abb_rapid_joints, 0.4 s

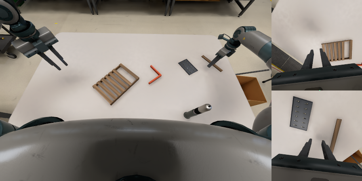R joints 66 55 -76 58 -98 77 -34, 652 -593 78, 0 0 -100, 59 -81 0, 44. L joints 74 74 -65 128 -88 100 -79, 443 399 293, 0 0 -100, 75 -66 0, 28. Torso joints 766. Base. Camera 116 1 708, 42 1 -91, 2 -100 0
T_ROB_R: MoveAbsJ [65.8,55.3,-76.3,58.1,-98.1,77.4,-34.2], vmax, fine, tool0;
T_ROB_R: g_MoveTo 44.3;
T_ROB_L: MoveAbsJ [74.1,74.4,-65.4,127.8,-87.6,99.7,-78.6], vmax, fine, tool0;
T_ROB_L: g_MoveTo 28.3;
Set_torso [765.8];
Set_base [0.0,0.0,0.0];

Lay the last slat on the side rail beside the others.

T_ROB_R: MoveAbsJ [65.9,54.9,-76.1,55.7,-98.0,77.2,-35.7], vmax, fine, tool0;
Set_base [0.0,-0.1,0.0];
